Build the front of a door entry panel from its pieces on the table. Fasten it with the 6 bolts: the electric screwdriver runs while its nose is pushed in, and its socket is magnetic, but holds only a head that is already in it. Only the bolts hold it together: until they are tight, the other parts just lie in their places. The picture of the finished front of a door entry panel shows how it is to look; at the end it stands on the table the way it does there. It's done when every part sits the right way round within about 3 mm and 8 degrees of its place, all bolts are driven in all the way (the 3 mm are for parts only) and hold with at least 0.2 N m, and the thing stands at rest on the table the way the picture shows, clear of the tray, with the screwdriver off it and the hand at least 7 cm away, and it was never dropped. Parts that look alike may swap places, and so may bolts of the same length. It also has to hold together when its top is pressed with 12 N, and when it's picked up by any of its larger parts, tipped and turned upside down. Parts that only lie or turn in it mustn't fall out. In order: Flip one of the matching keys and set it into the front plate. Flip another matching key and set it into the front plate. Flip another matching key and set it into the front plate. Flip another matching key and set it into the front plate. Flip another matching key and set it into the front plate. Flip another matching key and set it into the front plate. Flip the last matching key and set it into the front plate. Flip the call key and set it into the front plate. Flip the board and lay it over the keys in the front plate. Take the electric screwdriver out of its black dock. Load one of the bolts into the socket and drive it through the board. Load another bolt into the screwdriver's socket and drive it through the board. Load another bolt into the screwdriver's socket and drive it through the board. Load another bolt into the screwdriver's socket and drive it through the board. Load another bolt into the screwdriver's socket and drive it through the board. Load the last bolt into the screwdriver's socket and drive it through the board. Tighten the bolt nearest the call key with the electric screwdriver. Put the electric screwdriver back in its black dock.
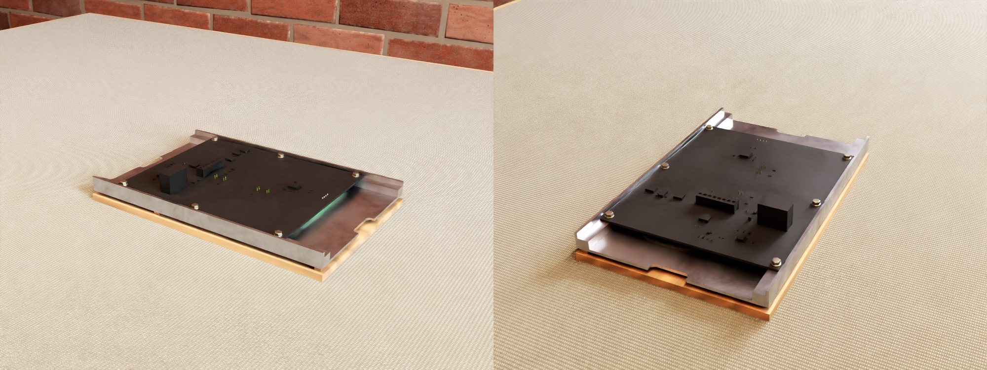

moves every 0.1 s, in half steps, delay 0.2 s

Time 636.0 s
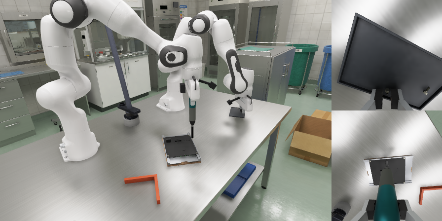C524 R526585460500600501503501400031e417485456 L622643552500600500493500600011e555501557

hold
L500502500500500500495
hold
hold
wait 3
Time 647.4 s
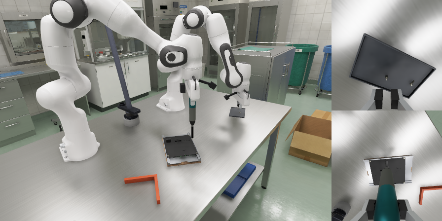C524 R526585460500600501503501400031e417485456 L617634553500600500493500600011e547494561

R498526500 L518538502500494500495
R500516500 L514528501500496500500
R500510500 L506520501
R500504498 L502514500
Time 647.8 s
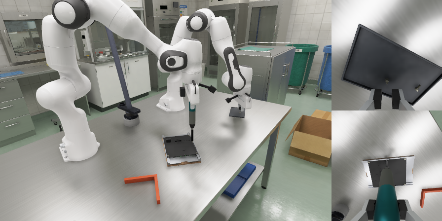C524 R526589460500600501503501400031e419486455 L620640553500600500490500600014e553498558

R503500497
L500504500
R503500503 L500504500
R501498506
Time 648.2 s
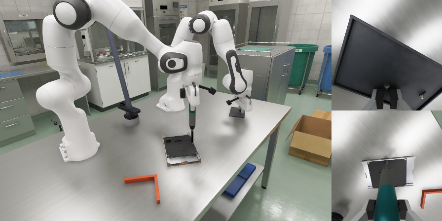C524 R526591459500600501503501400031e420486454 L621643553500600500490500599009e556501557

R497498505
R494498501 L500500500500500500491
R495500497
R498500493501500502500
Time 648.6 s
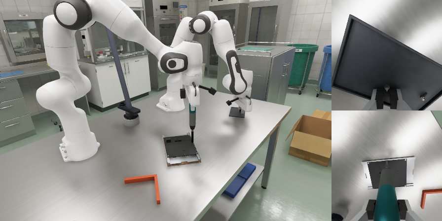C524 R526591460500600500503500400031e420486455 L621644553500600500490500599009e556501557

R503498495
R504498499
R503498505
R501498506
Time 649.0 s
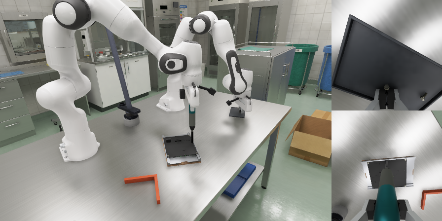C524 R526591459501600501503501400031e420486454 L621644553500600500490500599002e556501557

R497498505
R494498501
hold
R499498496
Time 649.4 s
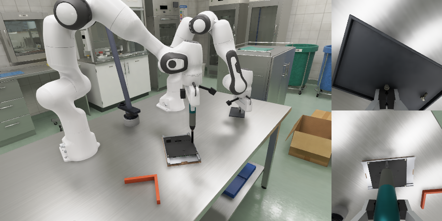C524 R526591460500600500503500400031e420486455 L621644553500600500490500599002e556501557

hold
R502500499
R501500502
hold
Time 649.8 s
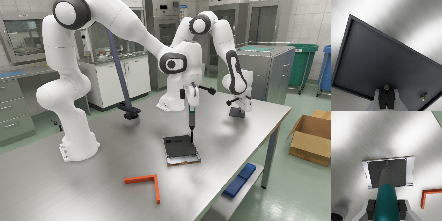C524 R526591459500600501503501400031e420486455 L621644553500600500490500599002e556501557

R500500502
R498500500
R498502500
hold
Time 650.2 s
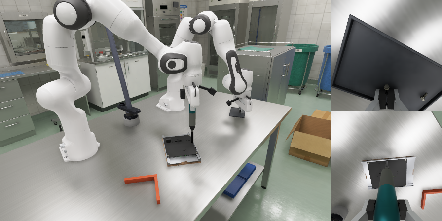C524 R526591460500600500503500400031e420486454 L621644553500600500490500599002e556501557

R500500500
hold
hold
hold
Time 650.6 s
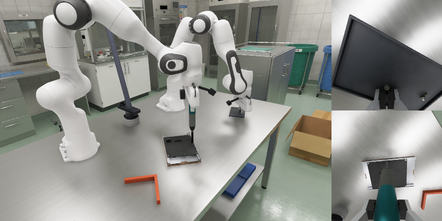C524 R526592460500600501503501400031e420486454 L621644553500600500490500599002e556501557

hold
hold
hold
hold
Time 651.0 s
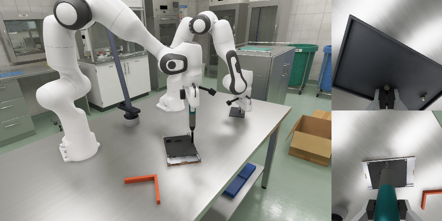C524 R526592460500600501503501400031e420487454 L621644553500600500490500599002e556501557

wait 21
L500496500
R498502501 L500474500
R498506501 L495448497
R498508500 L478432480495496503500
R498510500 L455432464492490508500
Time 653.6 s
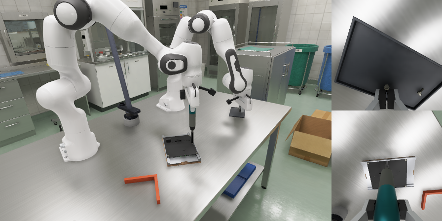C524 R526592460501600500503500400031e420487454 L621640553500600500490500599002e555500558

R496510499 L435452447485484513500
L421478435479480518500
L416494430479480520500
L417498428478480521500
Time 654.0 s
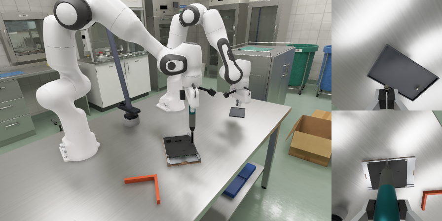C524 R526593460501600501503501400031e421487454 L610628545495599491480508598002e543490565

L417498428478480521500
R498506500 L414498430478480523500
L414496430478480523500
R500508502 L414496432479480526500
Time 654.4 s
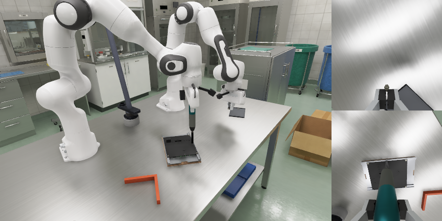C524 R526593460501600501503501400031e420487454 L593627530483595474463519591002e537487567

R498508501 L414494430481480526500
L414492430481480528500
R496506499 L412494431481482528500
R496506501 L412496431481484528500
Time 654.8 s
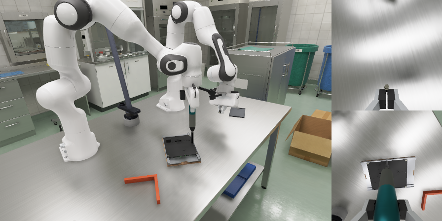C524 R526593460501600500503500400031e421487454 L574626515472586457446523581002e533486567

R496506499 L412496431483484529500
L413496434483484529500
L415498434484486531500
R498506500 L415500434484486531500
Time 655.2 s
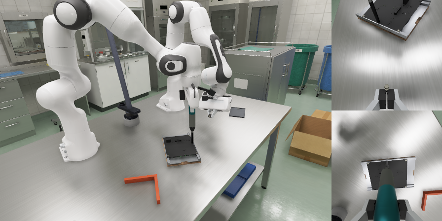C524 R526593460501600501503501400031e420486454 L556625501463573443432520570002e530486564

R498508500 L416502430484486531500
R498510501 L418510431484488531500e505524448
R498512501 L436528435486490532500
L454542444487490528500
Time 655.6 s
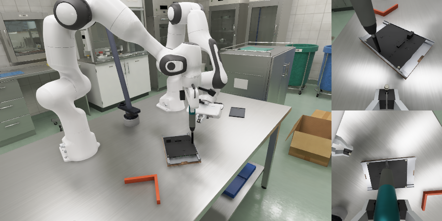C524 R526593460501600501503501400031e420487454 L538625486455557431421511560002e530488558

R498512500 L469542458491492520500
R496512499 L480534472495496511500
L489526485
L494520492
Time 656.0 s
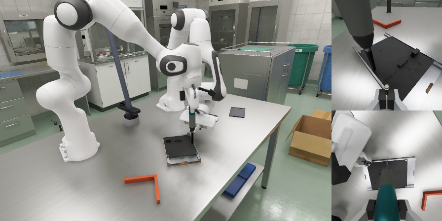C524 R526594460501600500503500400031e421487454 L528632475450543425417501555002e534497545

L497512495
L499508498
L500506500
L500506502
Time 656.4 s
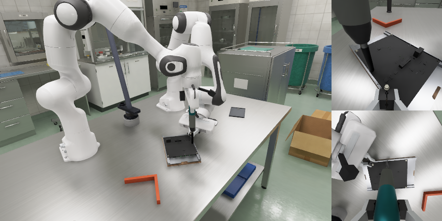C524 R526594460501600501503501400031e421487454 L527636474450542424417500555002e536501541

hold
hold
hold
hold
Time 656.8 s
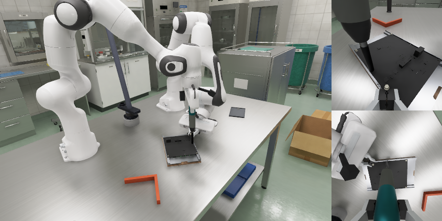C524 R526594460501600501503501400031e421487454 L527637474450542424417500555002e537501540

hold
hold
hold
hold
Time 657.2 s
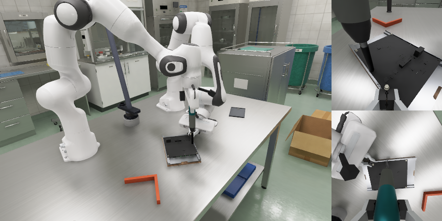C524 R526594460501600501503501400031e421487454 L527637474450542424417500555002e537501540

hold
hold
hold
hold
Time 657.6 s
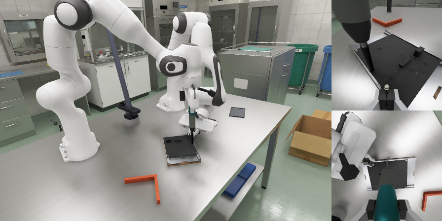C524 R526594460501600501503501400031e421487454 L527637474450542424417500555002e537501540

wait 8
R498504500
R500496500
R500484500
R500470500
R500450498
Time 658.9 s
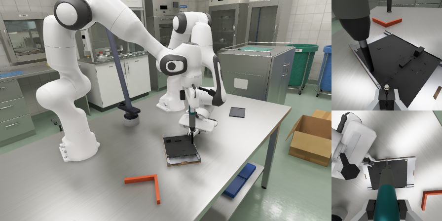C524 R526593460500600501503501400031e421487454 L527637474450542424417500555002e537501540

R502444499
R502452500
R500466502
R500480500
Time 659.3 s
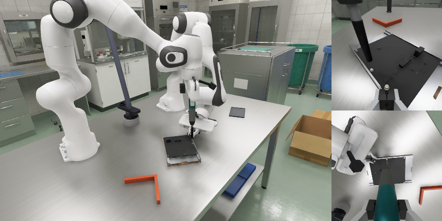C524 R526584460500600501503501400031e417485455 L527637474450542424417500555002e537501540

hold
hold
hold
hold
